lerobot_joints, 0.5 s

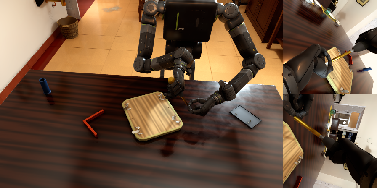R joints 40 7 -44 107 -23 -93 -14, 547 -107 231, 47 -69 -55, 85 53 6, 0, tips 17 59 116, 25 47 122, 5 42 119, -10 39 73, -22 37 70. L joints 38 34 -54 88 102 -27 33, 500 7 123, -19 -95 -24, -97 14 21, 0, tips 17 -40 107, 19 -52 108, 7 -45 62, -10 -44 56, -22 -42 51. Torso joints 308. Base. Camera 1302 -142 943, -73 -8 -68, -11 99 -1
{"right_j1.pos": 39.9, "right_j2.pos": 7.1, "right_j3.pos": -44.2, "right_j4.pos": 107.3, "right_j5.pos": -23.2, "right_j6.pos": -92.5, "right_j7.pos": -14.2, "right_grip.pos": 0, "right_thumb_x.pos": 16.9, "right_thumb_y.pos": 58.6, "right_thumb_z.pos": 116.4, "right_index_x.pos": 24.6, "right_index_y.pos": 46.9, "right_index_z.pos": 122.2, "right_middle_x.pos": 5.0, "right_middle_y.pos": 41.5, "right_middle_z.pos": 119.0, "right_ring_x.pos": -9.9, "right_ring_y.pos": 38.9, "right_ring_z.pos": 73.4, "right_little_x.pos": -21.6, "right_little_y.pos": 36.7, "right_little_z.pos": 70.3, "left_j1.pos": 37.7, "left_j2.pos": 34.3, "left_j3.pos": -54.4, "left_j4.pos": 87.5, "left_j5.pos": 102.3, "left_j6.pos": -26.6, "left_j7.pos": 32.8, "left_grip.pos": 0, "left_thumb_x.pos": 17.2, "left_thumb_y.pos": -39.8, "left_thumb_z.pos": 106.6, "left_index_x.pos": 19.3, "left_index_y.pos": -51.5, "left_index_z.pos": 108.2, "left_middle_x.pos": 6.9, "left_middle_y.pos": -45.3, "left_middle_z.pos": 62.2, "left_ring_x.pos": -10.0, "left_ring_y.pos": -43.6, "left_ring_z.pos": 55.6, "left_little_x.pos": -22.0, "left_little_y.pos": -42.1, "left_little_z.pos": 50.8, "t1.pos": 308.2, "forward.pos": 0.0, "left.pos": 0.0, "turn_left.pos": 0.0}

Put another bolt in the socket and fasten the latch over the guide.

{"right_j1.pos": 39.9, "right_j2.pos": 7.0, "right_j3.pos": -44.6, "right_j4.pos": 107.1, "right_j5.pos": -23.5, "right_j6.pos": -92.7, "right_j7.pos": -14.2, "right_grip.pos": 0, "right_thumb_x.pos": 22.7, "right_thumb_y.pos": 65.4, "right_thumb_z.pos": 112.8, "right_index_x.pos": 20.3, "right_index_y.pos": 38.0, "right_index_z.pos": 117.8, "right_middle_x.pos": 5.0, "right_middle_y.pos": 42.3, "right_middle_z.pos": 119.5, "right_ring_x.pos": -9.9, "right_ring_y.pos": 40.6, "right_ring_z.pos": 65.7, "right_little_x.pos": -19.9, "right_little_y.pos": 38.9, "right_little_z.pos": 59.9, "left_j1.pos": 36.4, "left_j2.pos": 33.6, "left_j3.pos": -53.2, "left_j4.pos": 86.1, "left_j5.pos": 103.7, "left_j6.pos": -27.2, "left_j7.pos": 29.6, "left_grip.pos": 0, "left_thumb_x.pos": 18.7, "left_thumb_y.pos": -44.0, "left_thumb_z.pos": 103.6, "left_index_x.pos": 20.1, "left_index_y.pos": -47.9, "left_index_z.pos": 105.6, "left_middle_x.pos": 6.9, "left_middle_y.pos": -45.6, "left_middle_z.pos": 62.8, "left_ring_x.pos": -10.1, "left_ring_y.pos": -43.8, "left_ring_z.pos": 55.3, "left_little_x.pos": -21.7, "left_little_y.pos": -42.1, "left_little_z.pos": 50.8, "t1.pos": 308.2, "forward.pos": 0.1, "left.pos": 0.1, "turn_left.pos": 0.0}
